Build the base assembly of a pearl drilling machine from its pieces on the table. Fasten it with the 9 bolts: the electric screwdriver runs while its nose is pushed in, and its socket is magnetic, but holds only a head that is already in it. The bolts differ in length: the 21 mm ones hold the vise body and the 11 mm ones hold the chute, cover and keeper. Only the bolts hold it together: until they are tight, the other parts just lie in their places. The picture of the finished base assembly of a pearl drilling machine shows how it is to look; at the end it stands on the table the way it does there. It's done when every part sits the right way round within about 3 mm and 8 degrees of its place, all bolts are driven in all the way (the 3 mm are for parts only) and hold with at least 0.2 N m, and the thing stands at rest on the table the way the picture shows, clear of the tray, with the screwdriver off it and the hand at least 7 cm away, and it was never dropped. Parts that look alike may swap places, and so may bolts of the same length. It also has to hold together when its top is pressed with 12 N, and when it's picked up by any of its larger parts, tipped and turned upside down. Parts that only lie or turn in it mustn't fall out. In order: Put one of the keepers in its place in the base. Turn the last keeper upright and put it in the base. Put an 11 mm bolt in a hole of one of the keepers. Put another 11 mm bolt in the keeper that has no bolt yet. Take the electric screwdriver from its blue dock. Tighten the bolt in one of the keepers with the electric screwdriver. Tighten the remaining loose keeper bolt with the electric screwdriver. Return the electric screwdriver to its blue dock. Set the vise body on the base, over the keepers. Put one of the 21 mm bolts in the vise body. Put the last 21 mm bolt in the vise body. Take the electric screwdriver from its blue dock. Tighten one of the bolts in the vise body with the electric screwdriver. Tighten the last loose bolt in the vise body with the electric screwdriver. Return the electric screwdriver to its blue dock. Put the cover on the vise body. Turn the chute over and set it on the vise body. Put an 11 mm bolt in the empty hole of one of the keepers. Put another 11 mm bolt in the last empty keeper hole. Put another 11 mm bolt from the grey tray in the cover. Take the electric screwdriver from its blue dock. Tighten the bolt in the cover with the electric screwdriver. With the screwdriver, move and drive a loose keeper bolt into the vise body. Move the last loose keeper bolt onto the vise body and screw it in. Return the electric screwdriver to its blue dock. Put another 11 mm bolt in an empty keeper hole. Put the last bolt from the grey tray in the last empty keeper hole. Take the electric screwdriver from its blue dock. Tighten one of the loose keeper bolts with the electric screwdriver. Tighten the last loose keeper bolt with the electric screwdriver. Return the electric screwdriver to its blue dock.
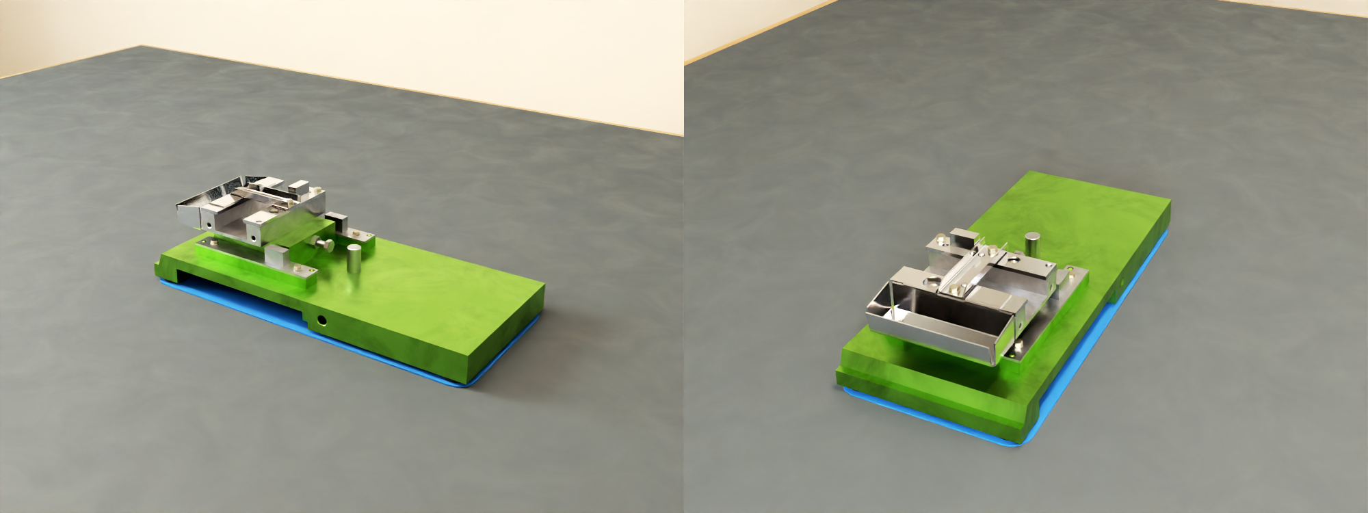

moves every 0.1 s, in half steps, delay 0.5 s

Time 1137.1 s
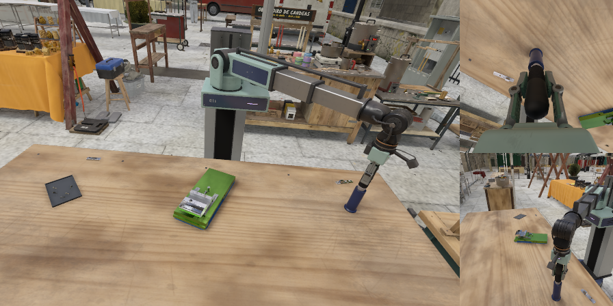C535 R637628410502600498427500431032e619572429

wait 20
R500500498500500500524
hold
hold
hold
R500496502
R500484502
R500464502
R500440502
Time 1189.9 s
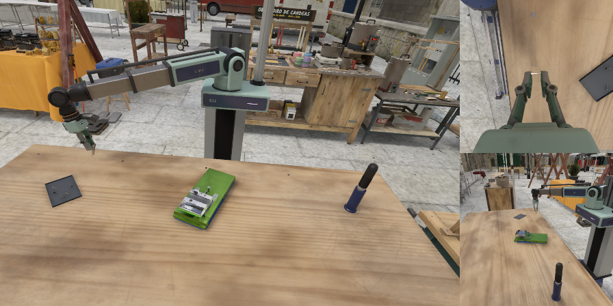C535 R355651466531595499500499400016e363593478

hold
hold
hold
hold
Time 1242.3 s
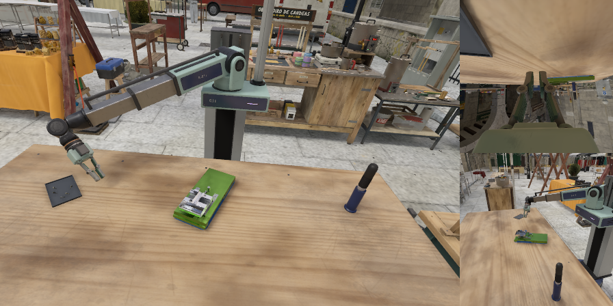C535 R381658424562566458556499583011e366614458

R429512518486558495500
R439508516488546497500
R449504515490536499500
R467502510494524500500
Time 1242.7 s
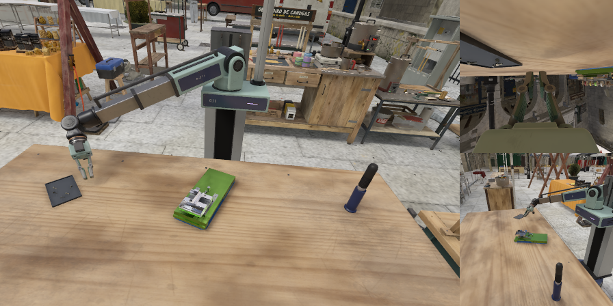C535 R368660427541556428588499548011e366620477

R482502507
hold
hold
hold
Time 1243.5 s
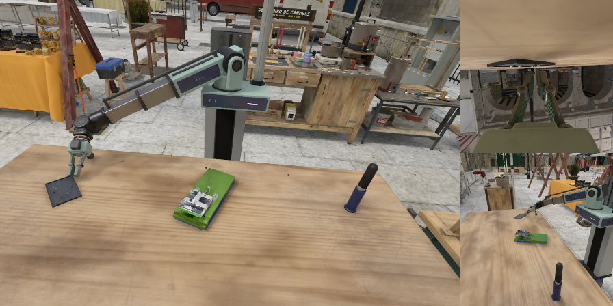C535 R354661431510547413599499511011e369626490

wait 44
R500500496
R501502486
R504502474
R504506458
R507508450
R509514450
R508518460500502500500
R506520474
R503518488
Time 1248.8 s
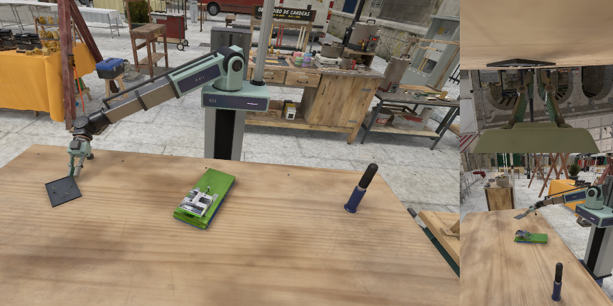C535 R354662429510547413599499511011e370626489

hold
hold
hold
R500504500500500502489
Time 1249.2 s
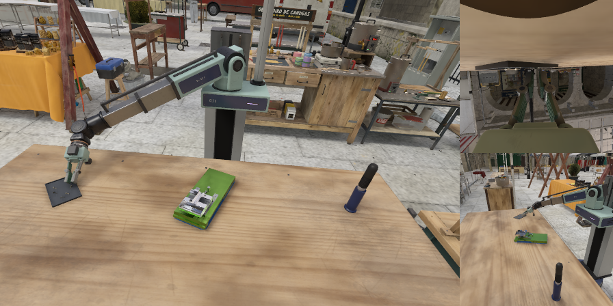C535 R355663422510548413599499511011e370628482

hold
hold
hold
hold
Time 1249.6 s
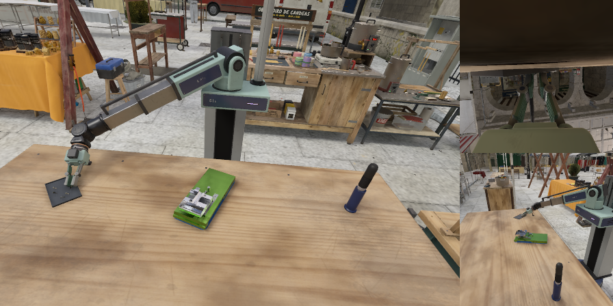C535 R356665420510547412599499510011e371630481

hold
hold
hold
hold
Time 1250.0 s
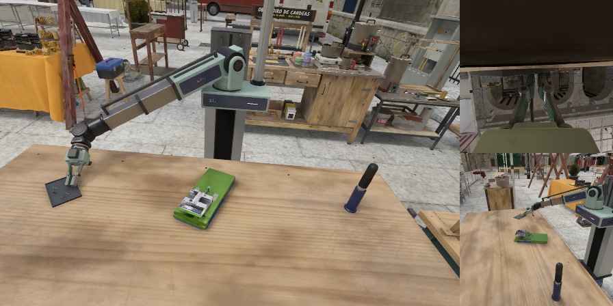C535 R356665420510547412599499510006e371630481

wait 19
R498500500
R498490500
R504476500502498500500
R522458501506490500500
R546446501512480501500
R580444499518468503500
R610446499524458505500
R634452498529448510500
R644460501533440514500
R648468501537434518500
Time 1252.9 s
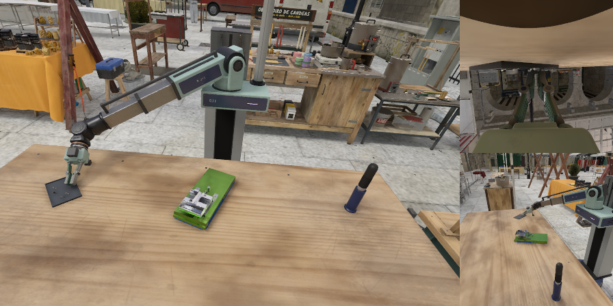C535 R356662420511548413599499512006e371627481

R646472503537430522500
R644478503537426526500
R640482502534424530500
R636488502532422534500
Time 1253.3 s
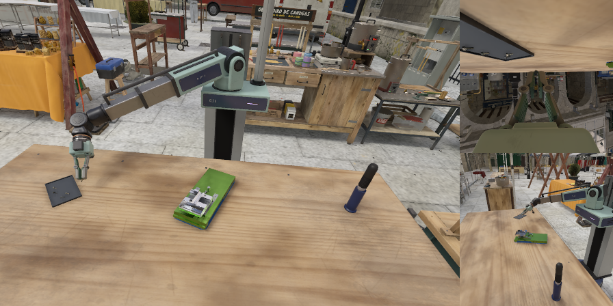C535 R374653420528560425594500535006e380611474

R634490502528422538500
R632492502524422539500
R630492502519424543500
R630494500513424545500
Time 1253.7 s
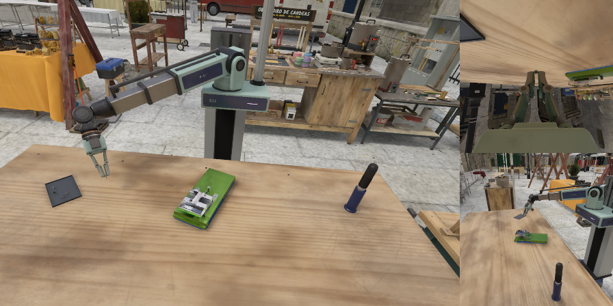C535 R395649420542575449577500563006e390602464

R630494498509424545500
R634496496503424544500
R637500494499426544500
R641502494493426544500
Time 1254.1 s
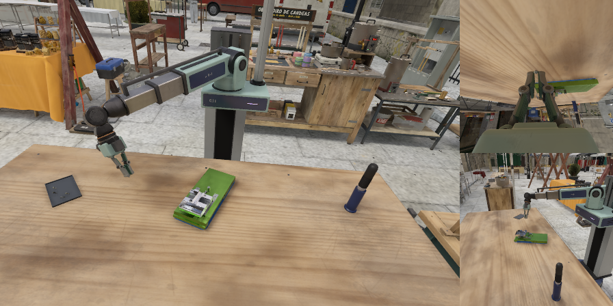C535 R416647419540589480544500590006e410593449

R643504494490430541500
R640506496488434537500
R636508496486442533500
R626512497486452525500
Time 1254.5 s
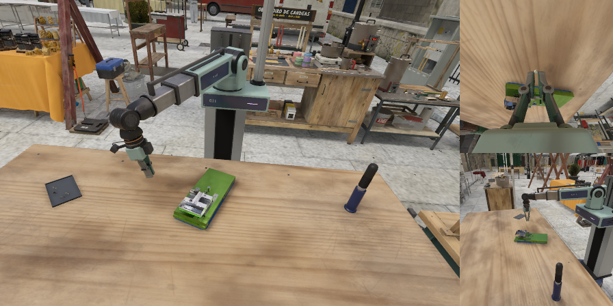C535 R437646419521598500504500600006e438588441

R610516497487460519500
R584526497489472513500
R558534497493480510500
R532536498
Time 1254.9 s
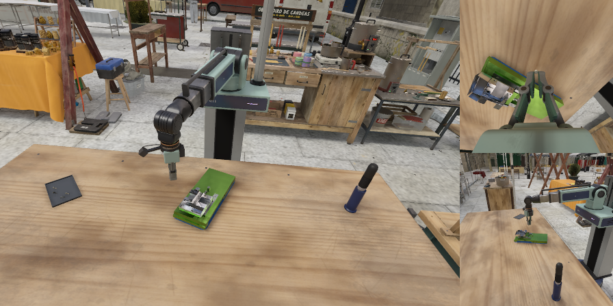C535 R460647418497600499465500594006e469587442

R514532499
R504522500
hold
R500504500
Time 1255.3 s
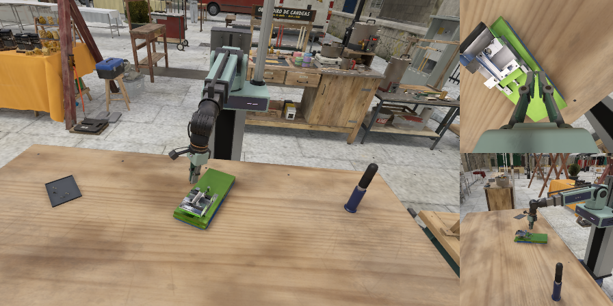C535 R478649417485598490443500582006e490590447

hold
hold
hold
hold
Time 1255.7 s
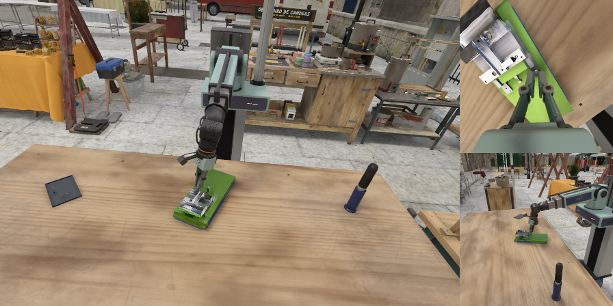C535 R482654417483598488440499580006e494594448

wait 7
R500504498
hold
R500506498
R500506500
R500508500
hold
R500506500
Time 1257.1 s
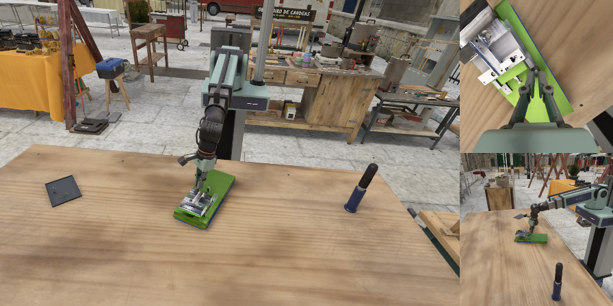C535 R482655417483598488440499580006e494594448

hold
hold
hold
hold
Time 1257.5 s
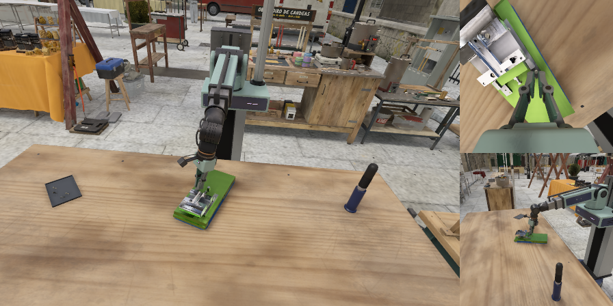C535 R482656417483598488440499580006e494595448

hold
hold
hold
hold
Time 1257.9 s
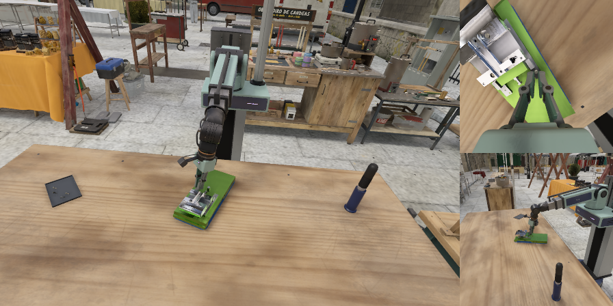C535 R482656417483598488440500580006e494595448

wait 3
R500504500
R500500500
R502500502
hold
R502502502
hold
R500504502
R498504500
R496502500
R496502498
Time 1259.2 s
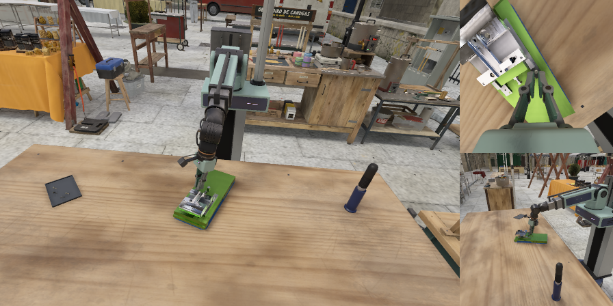C535 R482656417483598488440499580006e494595448

R494502498
R494504496
hold
hold
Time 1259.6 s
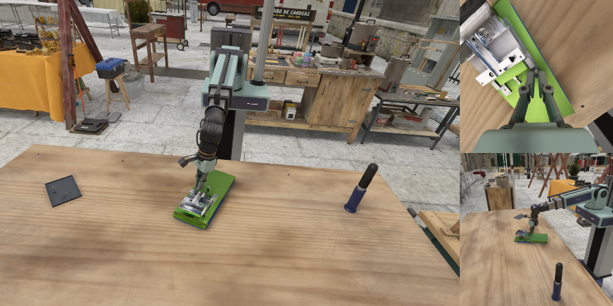C535 R483656417484598488440499580006e494596448

hold
R496504494
hold
R498504496
hold
R500502496
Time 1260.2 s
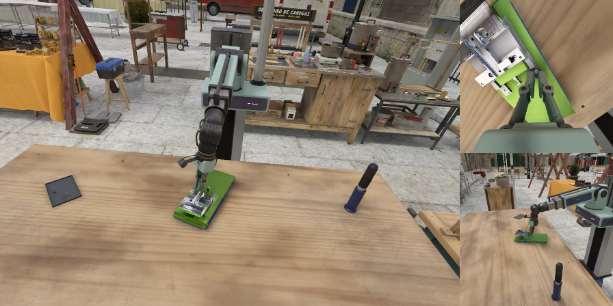C535 R483657417484598489440500580006e494596448

R500502498
hold
R498502498
R496502498
R496504498
hold
